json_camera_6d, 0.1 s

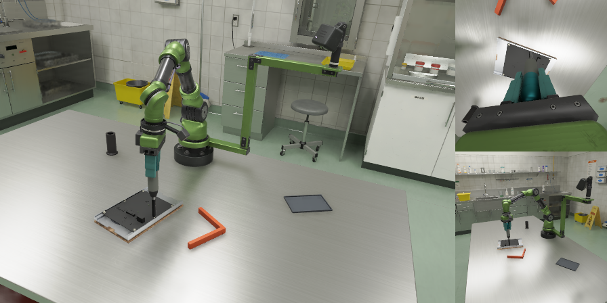R -217 52 1005, -12 89 45, -7 44 -89, 31. Camera 703, 7 -89 -44
{"arm": {"position": [-0.217, 0.052, 1.005], "rotation": [0.990, 0.139, -0.011, -0.072, 0.444, -0.893], "gripper": 0.031}}

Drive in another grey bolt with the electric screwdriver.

{"arm": {"position": [-0.218, 0.050, 1.004], "rotation": [0.990, 0.138, -0.011, -0.072, 0.443, -0.893], "gripper": 0.000}}
